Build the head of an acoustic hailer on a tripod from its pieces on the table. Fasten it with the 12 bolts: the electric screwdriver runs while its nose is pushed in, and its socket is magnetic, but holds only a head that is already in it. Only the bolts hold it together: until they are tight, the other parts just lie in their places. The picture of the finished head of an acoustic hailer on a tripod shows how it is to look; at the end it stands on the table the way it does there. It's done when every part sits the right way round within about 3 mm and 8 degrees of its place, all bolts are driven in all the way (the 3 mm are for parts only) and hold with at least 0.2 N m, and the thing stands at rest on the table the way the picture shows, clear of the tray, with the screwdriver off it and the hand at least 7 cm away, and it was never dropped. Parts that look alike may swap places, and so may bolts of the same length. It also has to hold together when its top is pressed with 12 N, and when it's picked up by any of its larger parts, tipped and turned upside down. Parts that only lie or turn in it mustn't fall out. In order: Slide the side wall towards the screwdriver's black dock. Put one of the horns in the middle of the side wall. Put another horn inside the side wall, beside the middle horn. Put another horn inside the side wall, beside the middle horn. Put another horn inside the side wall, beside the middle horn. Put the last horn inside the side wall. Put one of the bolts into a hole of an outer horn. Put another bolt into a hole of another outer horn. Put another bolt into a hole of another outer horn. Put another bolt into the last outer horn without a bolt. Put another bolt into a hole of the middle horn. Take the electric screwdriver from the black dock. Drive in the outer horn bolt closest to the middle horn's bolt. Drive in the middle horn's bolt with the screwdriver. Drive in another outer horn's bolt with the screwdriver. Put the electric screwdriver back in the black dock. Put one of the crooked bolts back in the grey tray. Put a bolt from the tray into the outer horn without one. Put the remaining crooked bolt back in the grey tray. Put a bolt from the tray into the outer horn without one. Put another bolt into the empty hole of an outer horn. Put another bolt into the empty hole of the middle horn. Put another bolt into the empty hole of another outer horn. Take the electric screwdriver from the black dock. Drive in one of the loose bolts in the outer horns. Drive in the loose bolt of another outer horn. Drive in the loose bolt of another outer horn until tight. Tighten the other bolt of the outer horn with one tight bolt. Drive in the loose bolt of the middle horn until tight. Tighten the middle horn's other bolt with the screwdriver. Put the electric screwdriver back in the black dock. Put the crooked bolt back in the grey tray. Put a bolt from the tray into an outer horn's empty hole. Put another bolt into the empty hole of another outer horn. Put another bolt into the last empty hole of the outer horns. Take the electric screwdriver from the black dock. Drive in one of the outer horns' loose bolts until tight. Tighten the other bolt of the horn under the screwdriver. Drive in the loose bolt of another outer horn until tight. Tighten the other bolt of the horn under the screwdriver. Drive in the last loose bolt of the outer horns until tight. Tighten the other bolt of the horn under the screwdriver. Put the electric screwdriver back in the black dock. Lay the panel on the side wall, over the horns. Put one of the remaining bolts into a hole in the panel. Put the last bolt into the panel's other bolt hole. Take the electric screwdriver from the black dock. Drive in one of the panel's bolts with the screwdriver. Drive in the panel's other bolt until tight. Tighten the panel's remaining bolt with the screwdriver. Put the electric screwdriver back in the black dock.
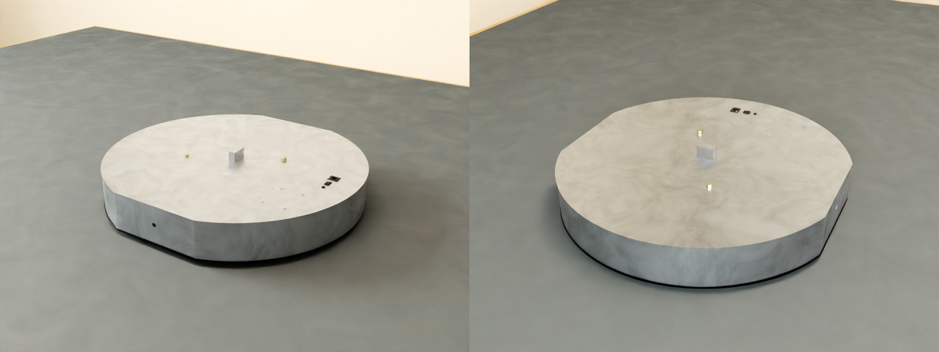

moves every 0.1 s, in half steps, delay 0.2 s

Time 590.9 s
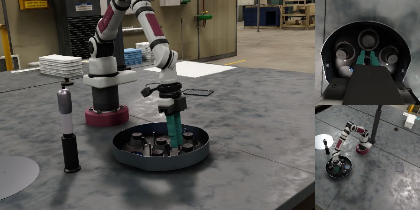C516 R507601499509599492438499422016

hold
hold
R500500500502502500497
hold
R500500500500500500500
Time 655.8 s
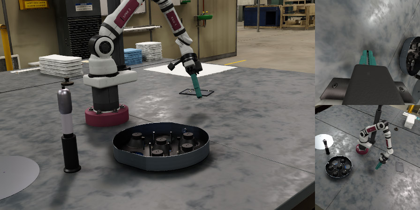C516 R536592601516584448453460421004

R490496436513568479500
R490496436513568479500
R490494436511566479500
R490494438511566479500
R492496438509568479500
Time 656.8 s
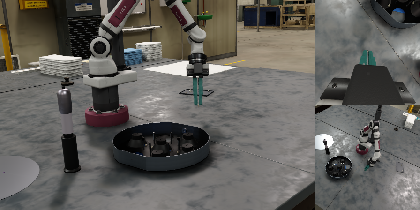C516 R532590567493593465402500520004

R492498434505570486500
R494496434505570486500
R494494434505570488500
R492494432505570488500
R492496432503570490500
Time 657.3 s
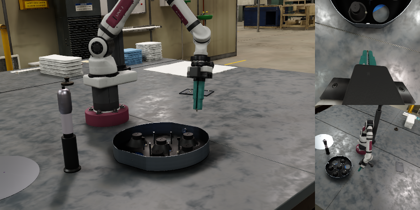C516 R531589549487597477433509574004

R492496430503570490500
R494496428504570492500
R494496426506570492500
R494498426506570494500
R494502424506570494500
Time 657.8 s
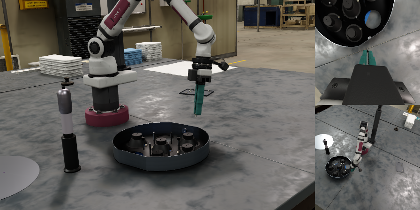C516 R528588530486599491491507599004

R494512426506568496500
R494520428506564496500
R497528444504554498500
R500534462502542498500
R501536482500526500500
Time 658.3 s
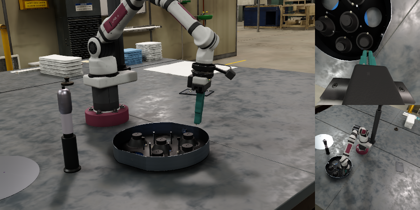C516 R525590511489599506549500587004

R500532494500510500500
R500518500
R500506502500500498500
hold
R500500500
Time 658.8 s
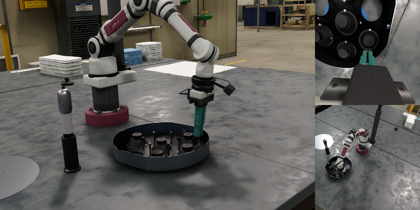C516 R525597508491599509563499578004

hold
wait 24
R500504500
R502518498
R504532498
R504534498
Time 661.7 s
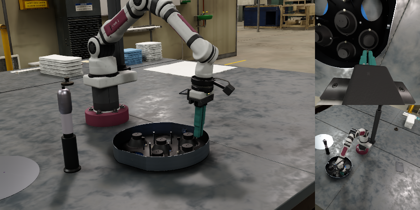C516 R525598508491599509563499578004

hold
R500506500
hold
hold
hold
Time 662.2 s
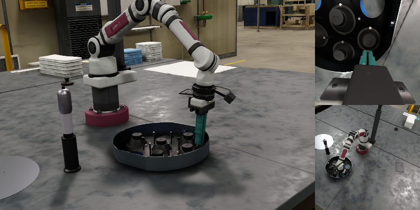C516 R526603507491599509563499578004

hold
R500502500
R500504500
R500506500
R500506500
R500506500
R500504500
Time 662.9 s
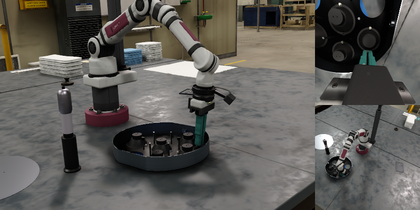C516 R526604507491599509563499578004

R500506500
hold
hold
hold
hold
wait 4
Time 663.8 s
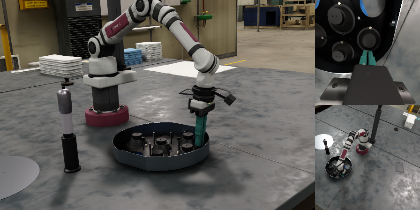C516 R526604507491599509563499578004

hold
hold
R500504502
hold
R498506504
hold
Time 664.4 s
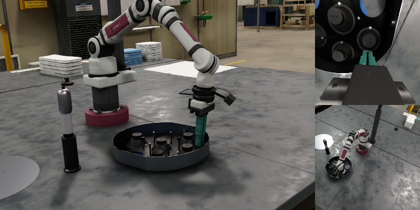C516 R526604507491599508563499578004

R498504502
hold
R498504502
R498506502
R500506500
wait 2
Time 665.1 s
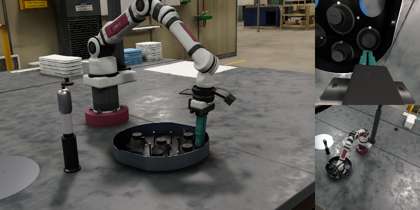C516 R526605508492599508563499578004

R500504500
hold
R498504502
R498506502
hold
